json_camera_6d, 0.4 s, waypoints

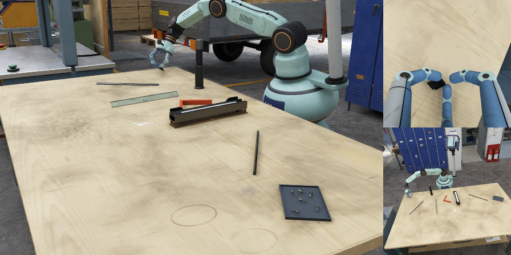R -183 -322 2212, -41 91 -5, -56 -21 80, 19, tips 0 -20 133, 12 7 131, -17 9 133. Base. Camera 489, -1 -94 -34
{"arm": {"position": [-0.183, -0.322, 2.212], "rotation": [-0.721, -0.360, -0.592, -0.557, -0.207, 0.804], "gripper": 0.019, "thumb": [0.000, -0.020, 0.133], "index": [0.012, 0.007, 0.131], "middle": [-0.017, 0.009, 0.133]}, "base": [0.000, 0.000, 0.000]}

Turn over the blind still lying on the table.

{"arm": {"position": [-0.179, -0.333, 2.202], "rotation": [-0.311, -0.599, -0.738, -0.726, -0.351, 0.591], "gripper": 0.005, "thumb": [0.000, -0.017, 0.131], "index": [0.012, 0.007, 0.131], "middle": [-0.014, 0.005, 0.131]}, "base": [0.000, 0.000, 0.000]}
